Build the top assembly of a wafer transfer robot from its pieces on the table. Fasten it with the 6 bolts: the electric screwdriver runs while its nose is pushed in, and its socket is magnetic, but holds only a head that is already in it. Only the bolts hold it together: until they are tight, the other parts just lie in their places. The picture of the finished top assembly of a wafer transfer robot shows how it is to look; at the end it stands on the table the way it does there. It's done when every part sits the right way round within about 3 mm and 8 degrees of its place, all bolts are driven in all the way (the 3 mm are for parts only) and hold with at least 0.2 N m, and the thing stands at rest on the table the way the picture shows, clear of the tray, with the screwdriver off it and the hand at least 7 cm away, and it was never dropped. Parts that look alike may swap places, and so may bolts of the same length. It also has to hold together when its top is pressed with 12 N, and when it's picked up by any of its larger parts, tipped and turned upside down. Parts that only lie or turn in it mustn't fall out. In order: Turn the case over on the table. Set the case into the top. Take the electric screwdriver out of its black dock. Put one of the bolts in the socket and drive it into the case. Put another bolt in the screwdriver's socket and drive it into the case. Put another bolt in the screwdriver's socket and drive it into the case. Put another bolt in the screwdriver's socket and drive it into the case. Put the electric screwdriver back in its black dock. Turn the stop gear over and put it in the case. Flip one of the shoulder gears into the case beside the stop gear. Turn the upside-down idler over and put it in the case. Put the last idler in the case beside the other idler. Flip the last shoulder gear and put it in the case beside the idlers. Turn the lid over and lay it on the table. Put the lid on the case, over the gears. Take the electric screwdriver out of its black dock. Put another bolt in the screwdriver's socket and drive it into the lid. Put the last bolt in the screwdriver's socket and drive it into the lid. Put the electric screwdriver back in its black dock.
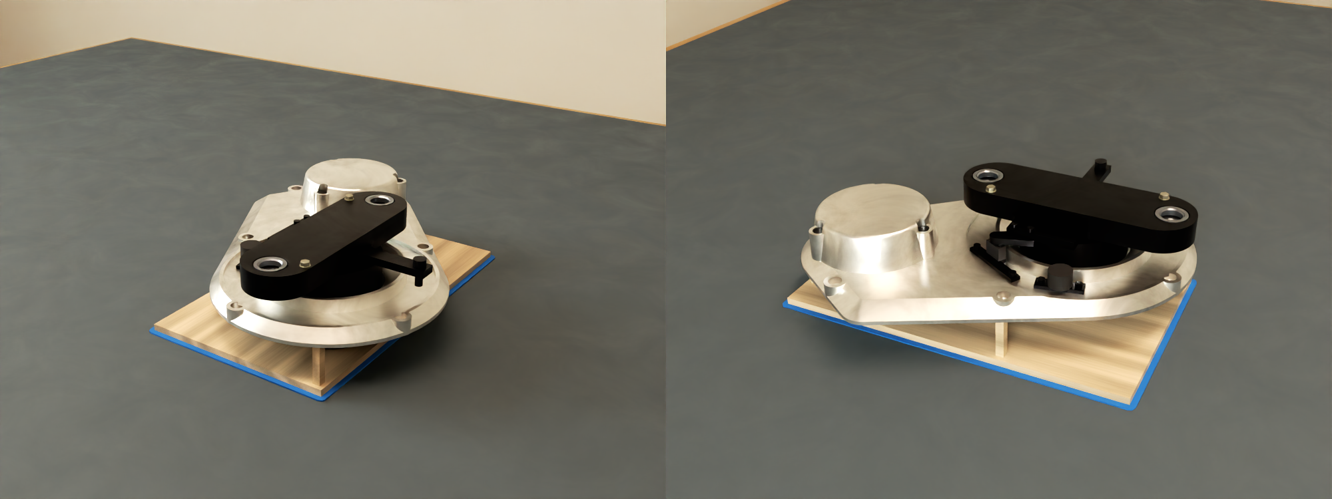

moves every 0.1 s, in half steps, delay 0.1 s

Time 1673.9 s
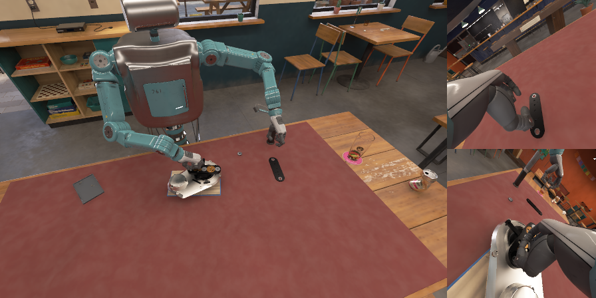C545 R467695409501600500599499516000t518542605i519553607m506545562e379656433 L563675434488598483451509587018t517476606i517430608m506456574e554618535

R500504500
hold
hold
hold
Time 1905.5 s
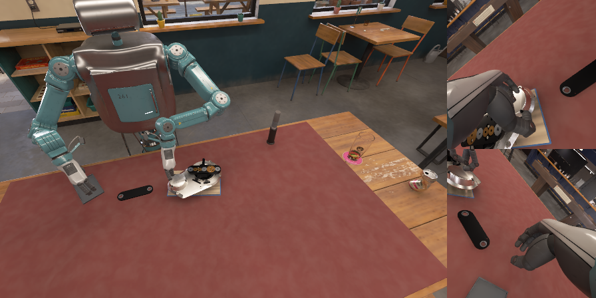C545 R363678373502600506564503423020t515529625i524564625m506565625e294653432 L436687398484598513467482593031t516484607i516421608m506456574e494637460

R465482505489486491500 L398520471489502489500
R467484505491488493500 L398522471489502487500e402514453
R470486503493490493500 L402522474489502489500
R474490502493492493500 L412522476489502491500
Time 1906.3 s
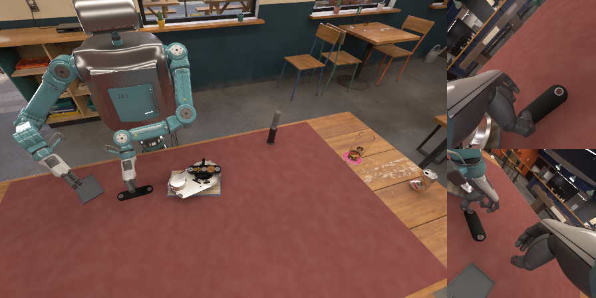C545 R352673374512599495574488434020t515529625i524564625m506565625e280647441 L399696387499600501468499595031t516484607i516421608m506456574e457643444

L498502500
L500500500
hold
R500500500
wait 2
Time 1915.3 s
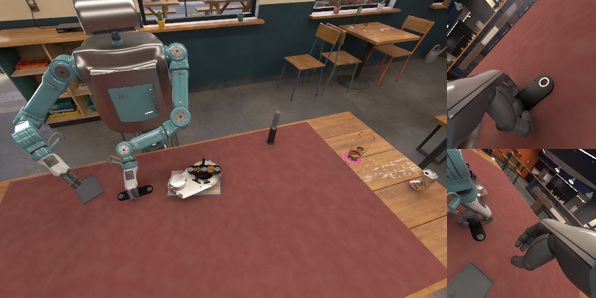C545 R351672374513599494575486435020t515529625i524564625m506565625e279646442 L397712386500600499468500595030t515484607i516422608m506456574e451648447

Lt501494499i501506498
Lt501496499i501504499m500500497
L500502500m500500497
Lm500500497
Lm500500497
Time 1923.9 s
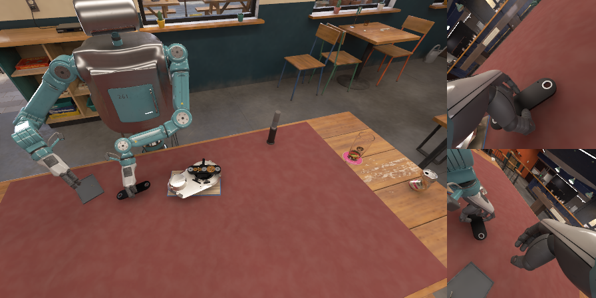C545 R351672374513599494575486435020t515529625i524564625m506565625e279647442 L397706386500600499468501595027t516481607i516425608m506455563e451652450

L522452504500504502500
L535442509500506504500e556484497
L555440515499508506500
L573442520499508506500
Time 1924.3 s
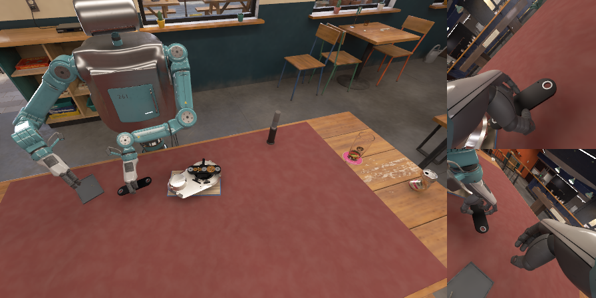C545 R351672374513599494575486435020t515529625i524564625m506565625e279647442 L401698387498600499471501596027t516481607i516425608m506455563e458650450

L584448525499508506500
L586456525499510506500e596480532
L586464525500510504500
L588468526500508504500
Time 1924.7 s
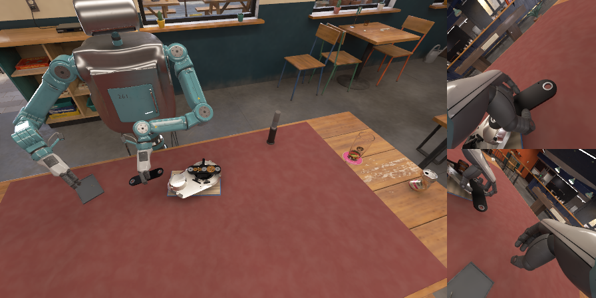C545 R351672374513599494575486435020t515529625i524564625m506565625e279647442 L418686392494600497477501597027t516481607i516425608m506455563e478647455

L592472526501508506500
L594478526501508506500e587464562
L594484524499508506500
L594488524499508506500
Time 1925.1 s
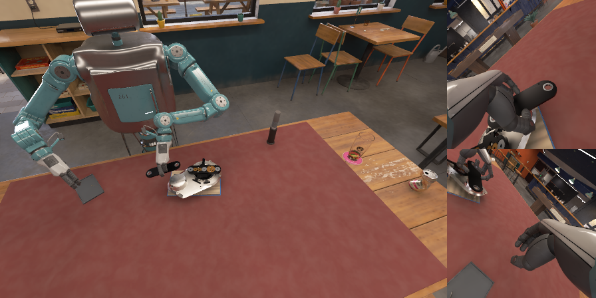C545 R351672374513599494575486435020t515529625i524564625m506565625e279647442 L437681398490599498483500599027t516481607i516425608m506455563e496641467

L596494524499510506500
L596500522499510506500t499494499
L596508522499508506500
L596516522499508506500e540450572
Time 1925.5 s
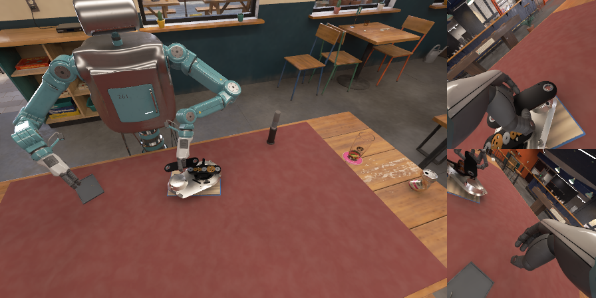C545 R351672374513599494575486435020t515529625i524564625m506565625e279647442 L457679403485599498490501599027t516481607i516425608m506455563e510632483

L586526521499508506500i501506498
L571536518499506506500t501494498
L547542514500504504500
L527536508500504502500
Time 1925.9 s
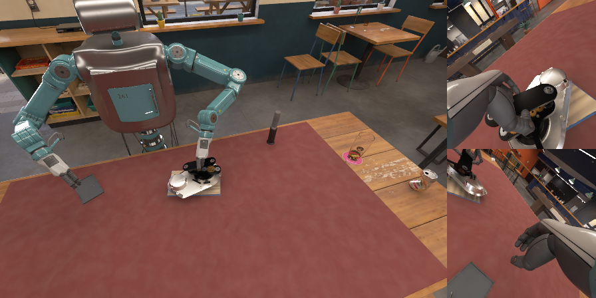C545 R351672374513599494575486435020t515529625i524564625m506565625e279646442 L475684407481598498496501600027t515481607i516425608m506455563e517624496

L512524503
hold
L500502500
hold
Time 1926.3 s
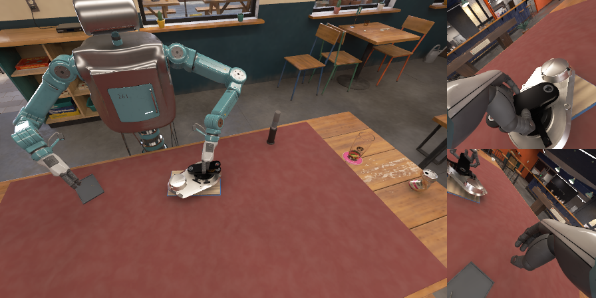C545 R351672374513599494575486435020t515529625i524564625m506565625e279646442 L478690408480598498497501600027t516481607i516425608m506455563e517624498

hold
hold
hold
hold
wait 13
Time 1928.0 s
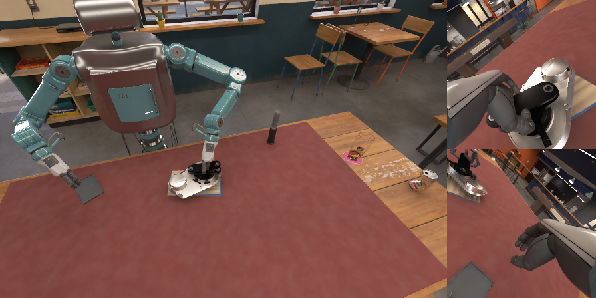C545 R351672374513599494575486435020t515529625i524564625m506565625e279646442 L478690408480598498497501600027t516481607i516425608m506455563e517625497

hold
hold
hold
hold
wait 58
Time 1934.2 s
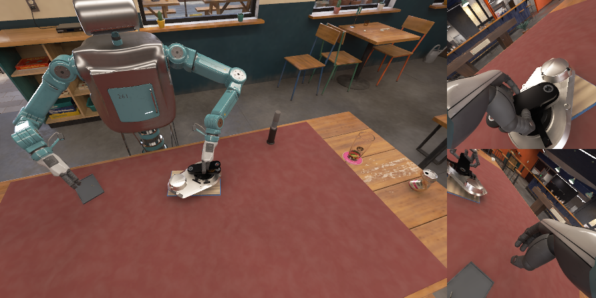C545 R351672374513599494575486435020t515529625i524564625m506565625e279646442 L478690408480598498497501600027t516481607i516425608m506455563e517625497

Lt501494498
hold
hold
hold
Lt500494499
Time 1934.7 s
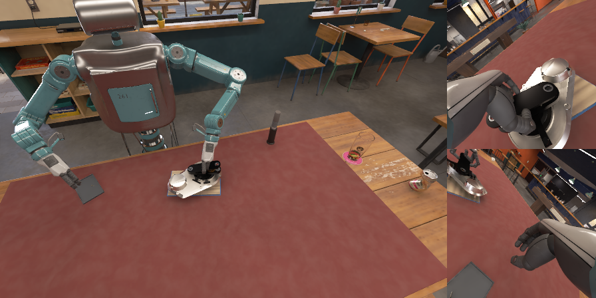C545 R351672374513599494575486435020t515529625i524564625m506565625e279646442 L478690408480598498497501600027t517481607i516424608m506455563e517625498

hold
hold
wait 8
Lt500494498
hold
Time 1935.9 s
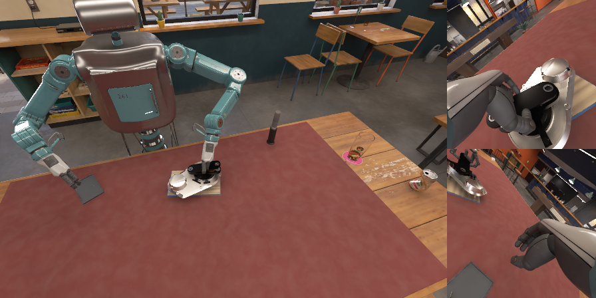C545 R351672374513599494575486435020t515529625i524564625m506565625e279646442 L478690408480598498497501600027t517481607i516424608m506455563e517625498

hold
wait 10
L500500500500500502500
L502502502499500512500
L502506502500500520500
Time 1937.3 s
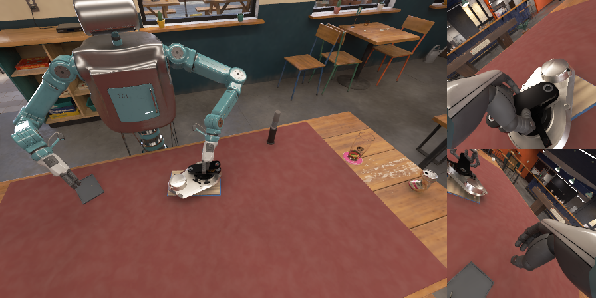C545 R351672374513599494575486435020t515529625i524564625m506565625e279646442 L478690408479598498497501600027t517481607i516424608m506455563e517624498

L502506502500502526500t499494498
L502508500498502526500
L504510500498500518500
L502512500499498510500
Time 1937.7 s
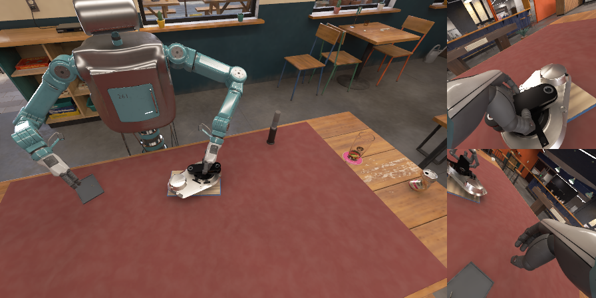C545 R351672374513599494575486435020t515529625i524564625m506565625e279646442 L478691408462592498498502600027t516481607i516424608m506455563e517624499

L500508500
hold
hold
hold
hold
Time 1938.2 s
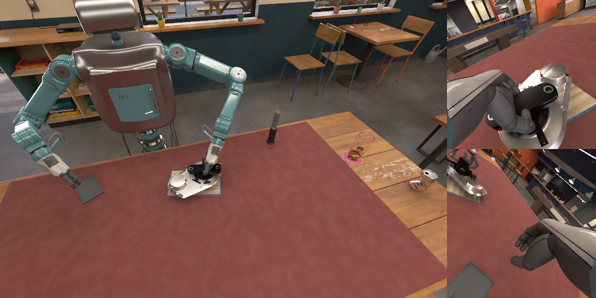C545 R351672374513599494575486435020t515529625i524564625m506565625e279646442 L478693408459591497497502600027t516481607i516424608m506455563e517624499

hold
hold
hold
hold
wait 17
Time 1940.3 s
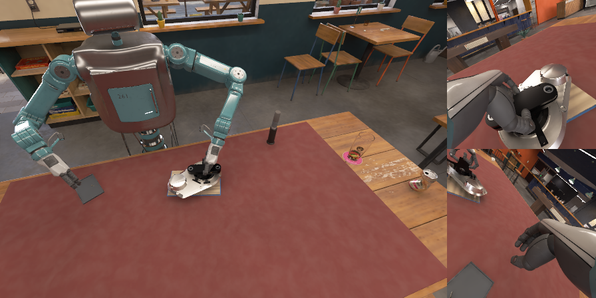C545 R351672374513599494575486435020t515529625i524564625m506565625e279646442 L478693409460591497497502600027t516481607i516424608m506455563e517624499

hold
hold
Lt501494499
hold
hold
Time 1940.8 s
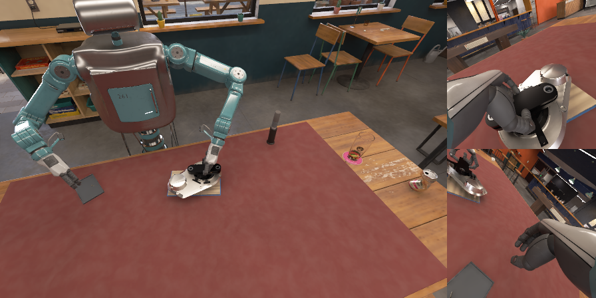C545 R351672374513599494575486435020t515529625i524564625m506565625e279646442 L478693409460591497497502600027t516481607i516424608m506455563e517624499

hold
Lt500494498
hold
hold
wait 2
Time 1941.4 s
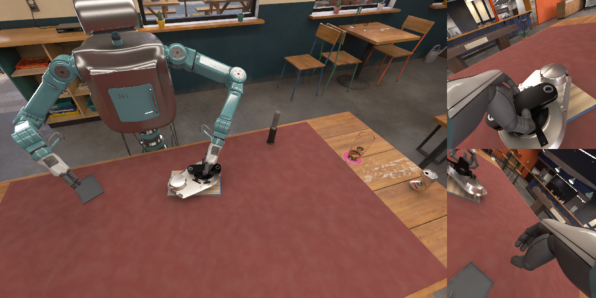C545 R351672374513599494575486435020t515529625i524564625m506565625e279646442 L478693409460591497497502600027t517481607i516424608m506455563e517624499

hold
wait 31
Lt499494499
hold
hold
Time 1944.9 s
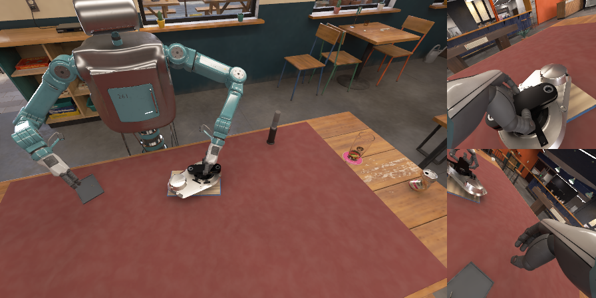C545 R351672374513599494575486435020t515529625i524564625m506565625e279646442 L478693408460591497497502600027t516481607i516424608m506455563e517624499

hold
Lt501494498
hold
hold
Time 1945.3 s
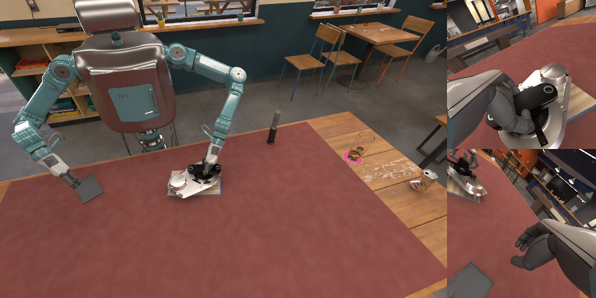C545 R351672374513599494575486435020t515529625i524564625m506565625e279646442 L478693409460591497497502600027t516481607i516424608m506455563e517624499

hold
hold
hold
hold
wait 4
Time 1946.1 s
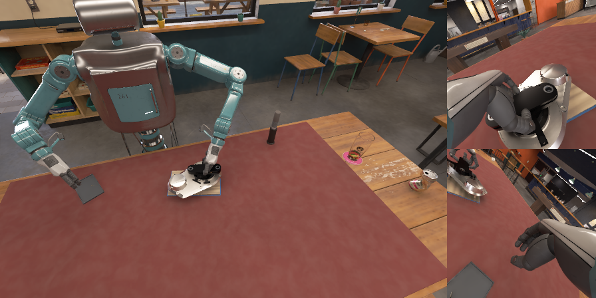C545 R351672374513599494575486435020t515529625i524564625m506565625e279646442 L478693409460591497497502600027t516481607i516424608m506455563e517624499

hold
hold
hold
hold
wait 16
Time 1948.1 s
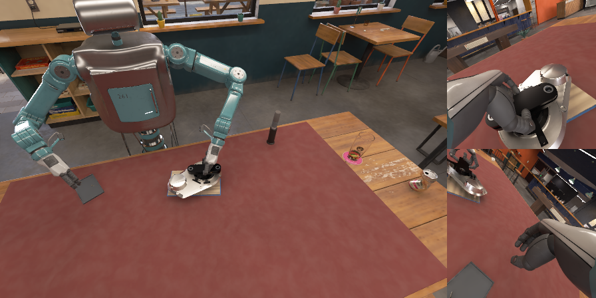C545 R351672374513599494575486435020t515529625i524564625m506565625e279646442 L478693409460591497497502600027t516481607i516424608m506455563e517624499

hold
L500500500502502502500
L500500502502502504500
L500500502501502506500
hold
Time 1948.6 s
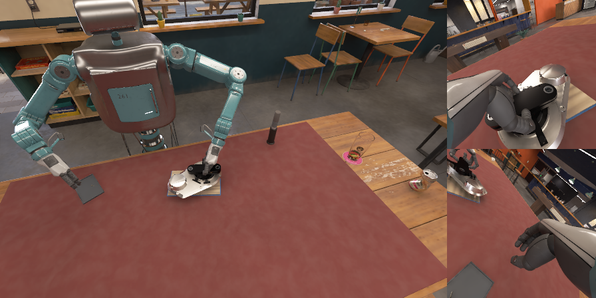C545 R351672374513599494575486435020t515529625i524564625m506565625e279646442 L478693409458591498498501600027t516481607i516424608m506455563e517624499

hold
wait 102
L500500500
L500502500
hold
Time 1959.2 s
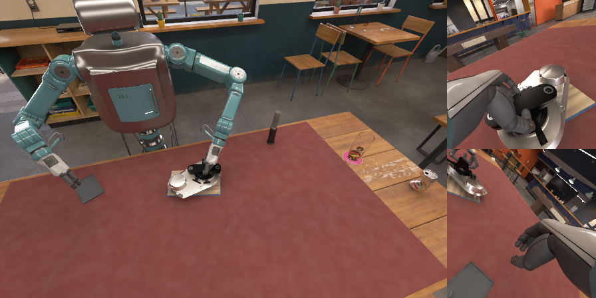C545 R351672374513599494575486435020t515529625i524564625m506565625e279646442 L478693409457590499498501600027t516481607i516424608m506455563e517624499

L500502500
L500502500
L500504500500498500500
hold
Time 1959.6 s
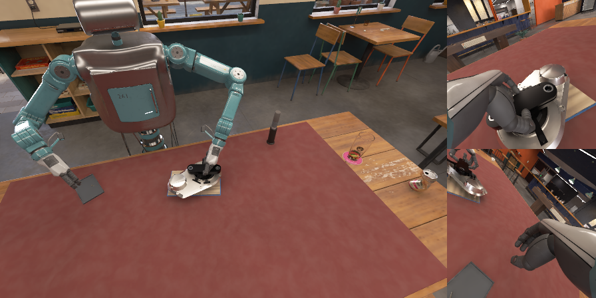C545 R351672374513599494575486435020t515529625i524564625m506565625e279646442 L478693409457590499498501600027t516481607i516424608m506455563e517625499

L500500502
hold
L500500500
L498502500
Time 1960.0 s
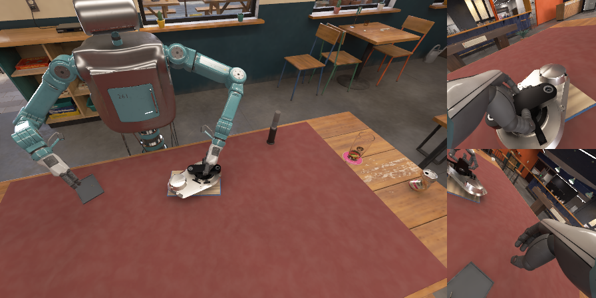C545 R351672374513599494575486435020t515529625i524564625m506565625e279646442 L478694409457590498498501600027t516481607i516424608m506455563e517625499

hold
L500502498500502500500
hold
L502502498500502500500
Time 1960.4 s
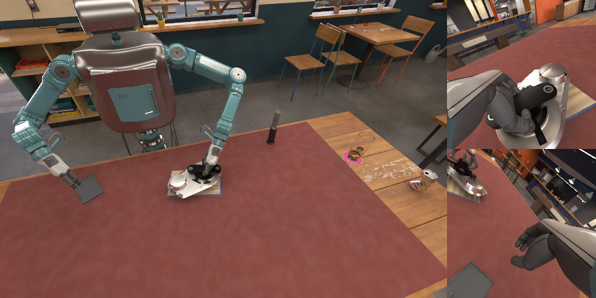C545 R351672374513599494575486435020t515529625i524564625m506565625e279646442 L478694409457590499498501600027t516481607i517424607m506455563e517625498

Lt501494499
L502504502
L502502502
hold
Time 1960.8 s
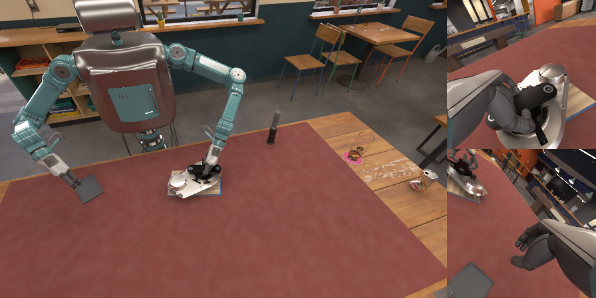C545 R351672374513599494575486435020t515529625i524564625m506565625e279646442 L478694409457590499499501600025t517480607i517425607m506455563e517625498

L500502502
L500502502500498500500
hold
hold
hold
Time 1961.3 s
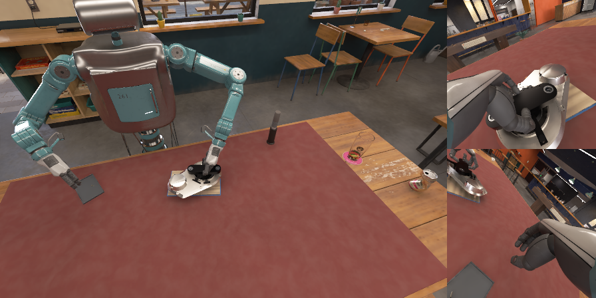C545 R351672374513599494575486435020t515529625i524564625m506565625e279646442 L478694409457590498498501600025t517480607i517425607m506455563e517625499

hold
Le484544519
hold
Lt499495499i500504499
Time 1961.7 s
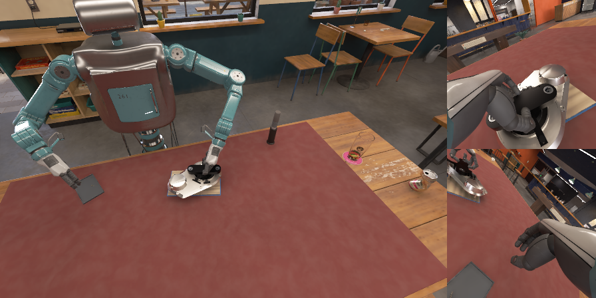C545 R351672374513599494575486435020t515529625i524564625m506565625e279646442 L478694409457590498498501600020t518477605i517429606m506455563e516628500

L500504496500500500500t499496500i500503500
Li500503500
Lt499498501i500501501
Lt499503501i499497501m500501504
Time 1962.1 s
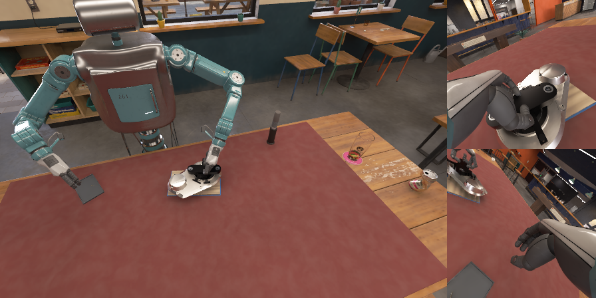C545 R351672374513599494575486435020t515529625i524564625m506565625e279647442 L478694409457590499498500600015t518473605i517433606m506455563e515630501

Lt498507502i499493502m500500506
Lt498508502i499492502m500502509
Lt498508502i499492502m500501508
Lt498507501i499494501
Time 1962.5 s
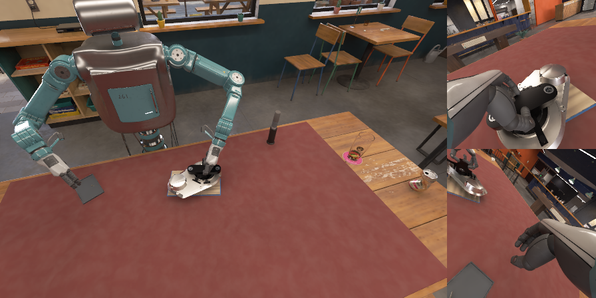C545 R351672374513599494575486435020t515529625i524564625m506565625e279647442 L478693409457590499498501600021t517478606i517427607m506456571e515630501

Lt498507501i499495501
hold
Lt498509501i500498500
Li500499500
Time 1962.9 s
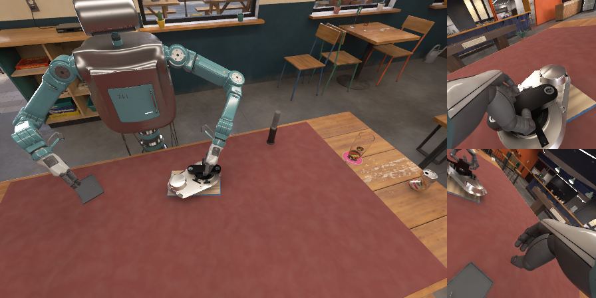C545 R351672374513599494575486435020t515529625i524564625m506565625e279647442 L478693408457590499498501600027t517481607i516422608m506457574e515630501

L498506504t497508501
L498494502t499503500
L500478500t501497499
L500468500i500501500
